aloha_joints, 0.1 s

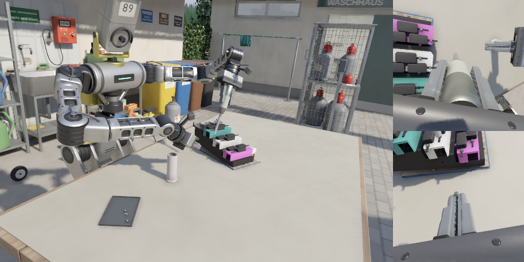R joints 68 36 -82 100 -91 34 -22, 474 32 121, 21 80 -56, 97 -25 -1, 2. L joints 90 45 -65 83 -78 97 16, 509 194 286, 7 -39 -92, -46 -83 31, 34. Torso joints 357. Base. Camera 963 -850 526, -46 83 -32, 86 51 7
[1.565, 0.781, -1.128, 1.455, -1.361, 1.687, 0.275, 0.31, 1.179, 0.631, -1.434, 1.748, -1.581, 0.586, -0.384, 0.01, 0.357, 0.000, 0.000, 0.000]

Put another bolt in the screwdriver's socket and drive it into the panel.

[1.539, 0.727, -1.108, 1.471, -1.319, 1.633, 0.345, 0.22, 1.179, 0.632, -1.434, 1.749, -1.582, 0.585, -0.384, 0.00, 0.357, 0.000, 0.000, 0.000]
